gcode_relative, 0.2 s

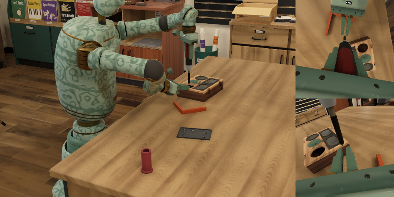R 528 25 105, 79 55 -25, 57 -82 0, 9. L 540 36 268, 1 0 -100, -48 88 0, 31. Base. Camera 593 -1972 855, -12 92 -38, 99 12 -3

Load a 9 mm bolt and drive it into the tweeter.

T1 G91 G1 X-8.0 Y-5.3 Z2.4 A0.0 B0.0 C0.0 S9.5
T2 G91 G1 X6.7 Y23.3 Z1.4 A0.1 B0.1 C8.6 S18.3
